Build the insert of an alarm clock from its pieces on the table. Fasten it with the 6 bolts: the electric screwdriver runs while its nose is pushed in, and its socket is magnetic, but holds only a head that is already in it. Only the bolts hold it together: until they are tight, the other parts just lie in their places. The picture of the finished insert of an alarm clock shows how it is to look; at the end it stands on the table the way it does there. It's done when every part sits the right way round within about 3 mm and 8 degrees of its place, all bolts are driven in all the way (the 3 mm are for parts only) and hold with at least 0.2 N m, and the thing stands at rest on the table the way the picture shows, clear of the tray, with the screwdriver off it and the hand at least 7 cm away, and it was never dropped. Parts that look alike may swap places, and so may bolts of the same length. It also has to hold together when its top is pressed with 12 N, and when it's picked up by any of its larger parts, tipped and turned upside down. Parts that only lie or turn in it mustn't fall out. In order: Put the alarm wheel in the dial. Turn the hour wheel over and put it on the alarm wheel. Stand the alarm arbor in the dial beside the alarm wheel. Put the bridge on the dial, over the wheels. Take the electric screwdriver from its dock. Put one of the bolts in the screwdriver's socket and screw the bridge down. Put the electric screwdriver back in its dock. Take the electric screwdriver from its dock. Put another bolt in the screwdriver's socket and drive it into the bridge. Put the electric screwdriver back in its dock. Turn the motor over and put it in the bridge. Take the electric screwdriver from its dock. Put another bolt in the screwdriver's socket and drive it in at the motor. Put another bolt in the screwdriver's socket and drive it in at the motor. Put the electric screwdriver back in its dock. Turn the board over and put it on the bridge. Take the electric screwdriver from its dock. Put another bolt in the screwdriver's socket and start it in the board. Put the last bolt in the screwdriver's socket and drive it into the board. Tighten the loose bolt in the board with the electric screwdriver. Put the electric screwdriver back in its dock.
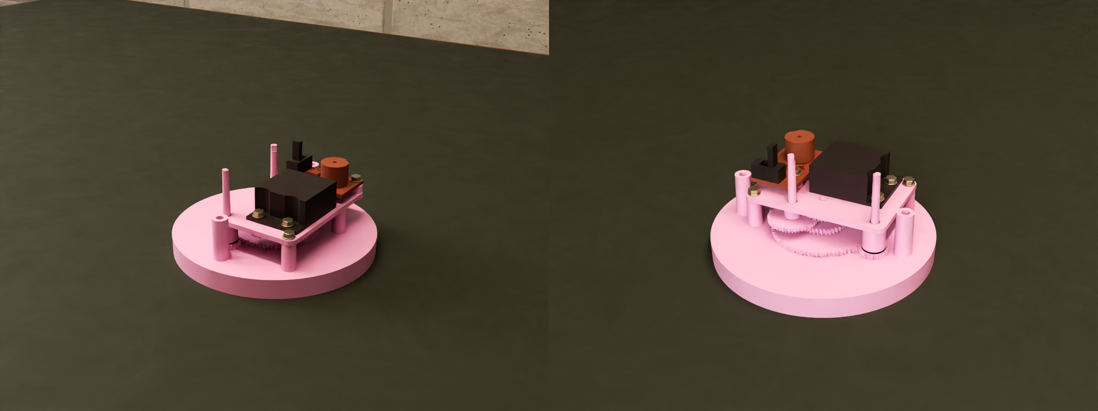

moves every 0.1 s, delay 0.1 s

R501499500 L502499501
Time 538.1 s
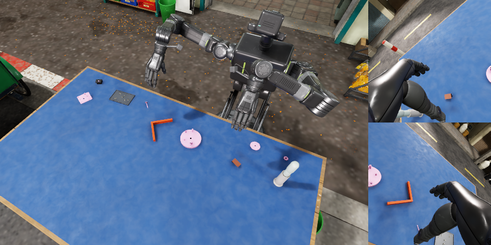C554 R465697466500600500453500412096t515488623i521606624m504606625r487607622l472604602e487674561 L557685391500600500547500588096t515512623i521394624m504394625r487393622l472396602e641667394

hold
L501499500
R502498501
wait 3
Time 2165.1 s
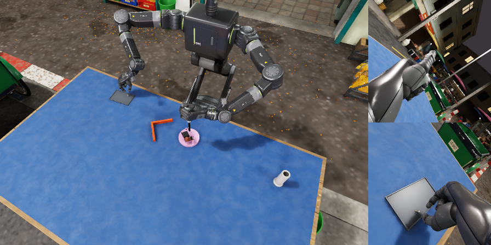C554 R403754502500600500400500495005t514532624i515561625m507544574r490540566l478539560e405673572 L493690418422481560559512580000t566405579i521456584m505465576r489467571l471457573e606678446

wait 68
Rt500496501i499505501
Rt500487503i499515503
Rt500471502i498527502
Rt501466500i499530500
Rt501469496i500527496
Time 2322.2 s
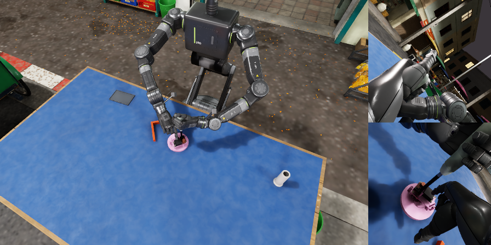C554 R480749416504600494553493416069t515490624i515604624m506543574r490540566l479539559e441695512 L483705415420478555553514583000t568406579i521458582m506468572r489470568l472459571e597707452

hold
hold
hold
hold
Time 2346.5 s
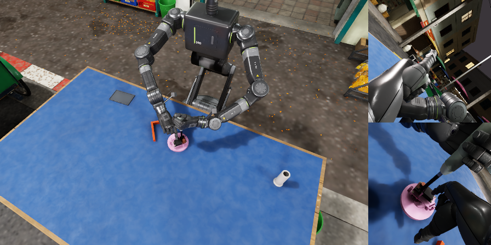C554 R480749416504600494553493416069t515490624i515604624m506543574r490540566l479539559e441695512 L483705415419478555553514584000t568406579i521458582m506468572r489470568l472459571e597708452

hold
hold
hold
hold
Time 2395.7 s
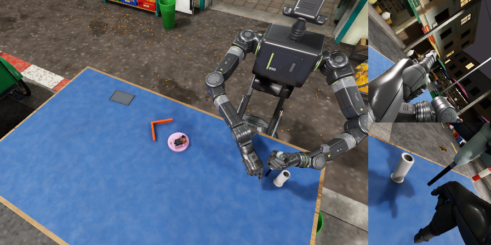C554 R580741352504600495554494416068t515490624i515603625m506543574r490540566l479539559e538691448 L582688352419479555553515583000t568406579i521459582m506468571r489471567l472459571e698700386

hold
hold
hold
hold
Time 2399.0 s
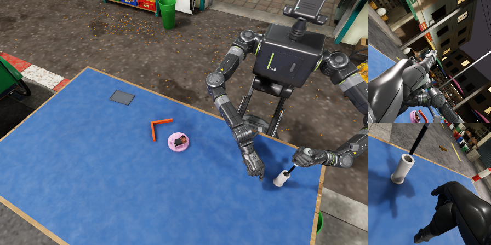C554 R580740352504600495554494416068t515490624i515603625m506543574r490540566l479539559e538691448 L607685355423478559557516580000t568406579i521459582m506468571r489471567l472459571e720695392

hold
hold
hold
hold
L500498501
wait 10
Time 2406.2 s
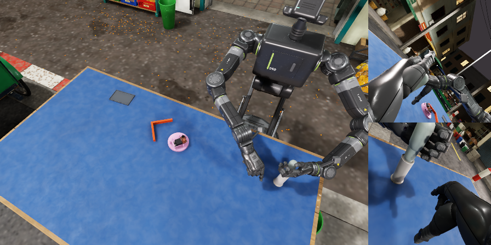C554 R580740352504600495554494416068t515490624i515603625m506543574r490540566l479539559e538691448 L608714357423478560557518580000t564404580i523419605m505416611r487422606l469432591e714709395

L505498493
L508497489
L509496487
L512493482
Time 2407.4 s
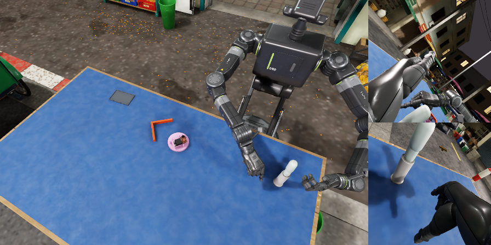C554 R580740352504600495554494416068t515490624i515603625m506543574r490540566l479539559e538691448 L622698336423478560557518580000t564404580i523420605m505416611r487422606l469432591e713698390

hold
hold
hold
hold
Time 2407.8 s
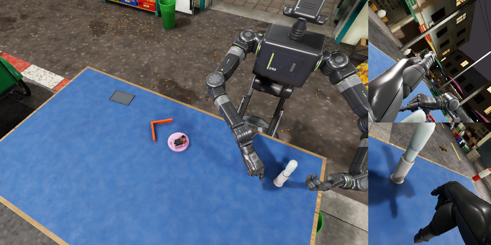C554 R580740352504600495554494416068t515490624i515603625m506543574r490540566l479539559e538691448 L623696335423478560557518580000t564404580i523420605m505416611r487422606l469432591e714697390

hold
hold
hold
hold
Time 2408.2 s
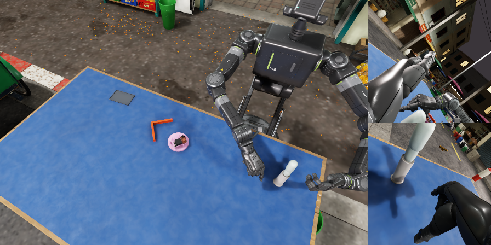C554 R580740352504600495554494416068t515490624i515603625m506543574r490540566l479539559e538691448 L623696335423477560557518580000t564404580i523420605m505416611r487422606l469432591e714697390

hold
hold
hold
hold
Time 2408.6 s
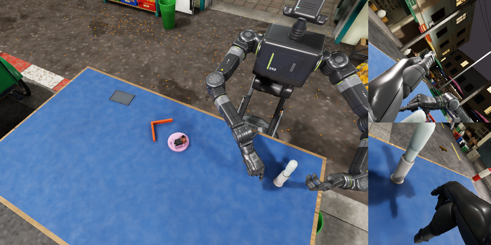C554 R580740352504600495554494416068t515490624i515603625m506543574r490540566l479539559e538691448 L623696335423477560557518580000t564404580i523420605m505416611r487422606l469432591e714697390

done
